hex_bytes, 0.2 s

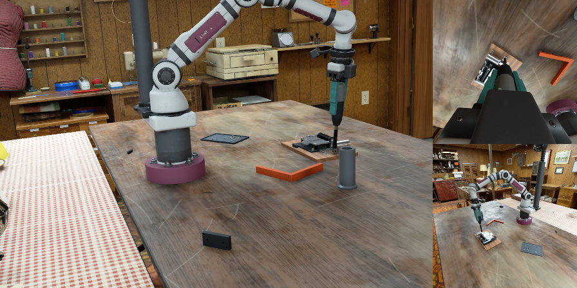R 329 299 1487, -7 99 12, -68 4 -73, 33. Camera 450, -2 25 97, 100 7 0

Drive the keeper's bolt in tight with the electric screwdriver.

7BA7E78067D4867802B72
